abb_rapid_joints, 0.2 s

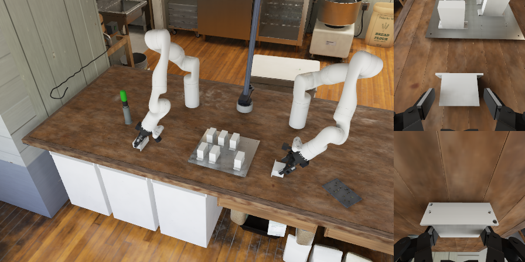R joints -4 49 -12 101 55 49 42, 529 -454 30, 0 -50 -87, 100 0 -1, 65. L joints -41 53 -30 104 -17 42 123, 480 313 43, 0 -60 -80, -100 0 0, 85. Camera 1689 368 1190, -72 -30 -62, -36 93 -3
T_ROB_R: MoveAbsJ [-4.0,48.7,-11.6,101.3,55.4,49.0,41.7], vmax, fine, tool0;
T_ROB_R: g_MoveTo 65.4;
T_ROB_L: MoveAbsJ [-41.5,52.8,-30.1,104.3,-16.9,41.9,123.4], vmax, fine, tool0;
T_ROB_L: g_MoveTo 85.4;

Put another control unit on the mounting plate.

T_ROB_R: MoveAbsJ [-4.0,48.9,-11.5,101.2,55.4,48.9,41.7], vmax, fine, tool0;
T_ROB_R: g_MoveTo 55.6;
T_ROB_L: MoveAbsJ [-41.2,54.3,-30.0,104.7,-16.8,40.0,123.9], vmax, fine, tool0;
